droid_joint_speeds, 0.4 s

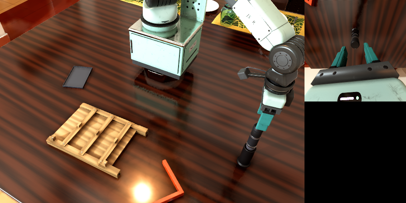R joints -46 52 22 71 -20 61 -29, 320 482 230, 0 1 -100, -99 -16 -1, 52. Camera 919 451 813, -61 -34 -71, -49 87 0

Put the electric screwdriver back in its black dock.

[0.00, -0.04, 0.01, -0.03, 0.01, 0.07, -0.01, 0.45]
